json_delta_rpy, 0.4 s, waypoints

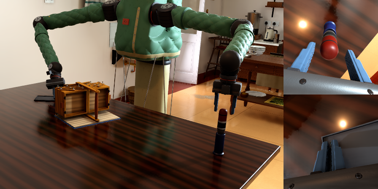R 647 -176 20, 43 53 -73, 64 -75 -17, 6. L 650 925 202, 0 0 -100, -26 97 0, 59. Camera 1955 1449 631, -78 -57 -27, -60 80 5

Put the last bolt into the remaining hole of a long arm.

{"right": {"position": {"x": -0.5, "y": 5.9, "z": 16.8}, "rotation": {"roll": 0.1, "pitch": 0.2, "yaw": -0.3}, "grip": 0.00}, "left": {"position": {"x": -0.2, "y": -0.1, "z": 0.4}}}
